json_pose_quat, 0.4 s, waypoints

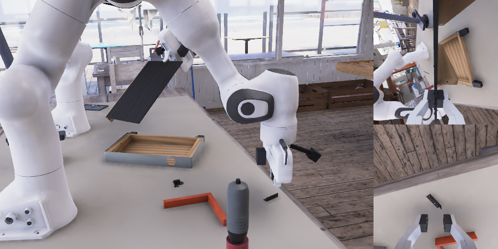R 650 -434 62, 0 0 -100, -27 -96 0, 24. L 472 174 303, -63 -52 -58, 49 31 -81, 3. Camera 260 -1189 486, 19 93 -31, 98 -21 -4
{"right": {"position": [0.650, -0.434, 0.062], "rotation": [0.001, 0.991, -0.135, -0.001], "gripper": 0.024}, "left": {"position": [0.472, 0.174, 0.303], "rotation": [0.180, -0.408, -0.789, 0.422], "gripper": 0.003}}

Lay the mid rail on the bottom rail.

{"left": {"position": [0.459, 0.107, 0.240], "rotation": [0.151, -0.262, -0.809, 0.505], "gripper": 0.000}}
